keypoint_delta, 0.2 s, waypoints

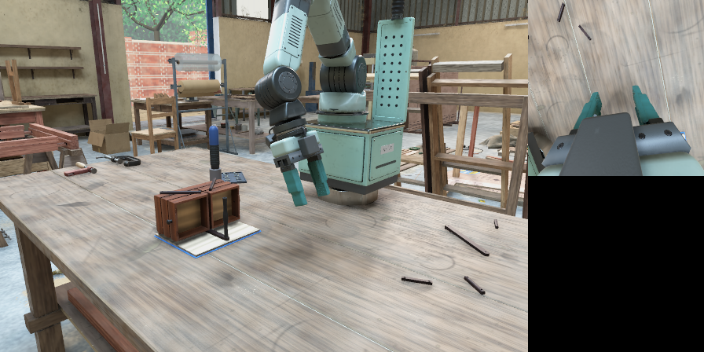R 94 239 746, 30 93 -21, -75 10 -65, 58. Camera 389, 0 26 97, 100 1 0

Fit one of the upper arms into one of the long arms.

R573529455517492512535488482
